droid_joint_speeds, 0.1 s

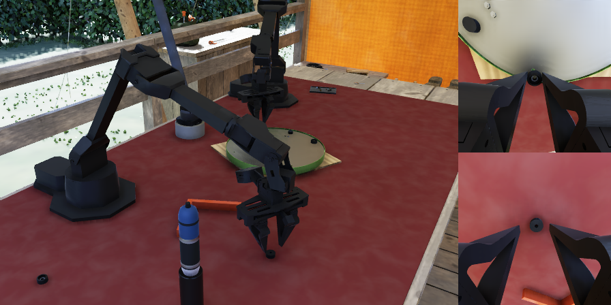R joints 6 32 80 0 67 31, 544 -419 31, 0 0 -100, -43 -90 0, 39. L joints 67 16 101 0 64 36, 220 95 65, 0 0 -100, -51 -86 0, 20. Camera 879 -1085 589, -50 75 -43, 83 55 0

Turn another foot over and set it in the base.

[-0.01, 0.03, 0.06, 0.00, -0.09, -0.01, 0.40, -0.03, 0.07, 0.06, 0.00, -0.13, -0.03, 0.73]
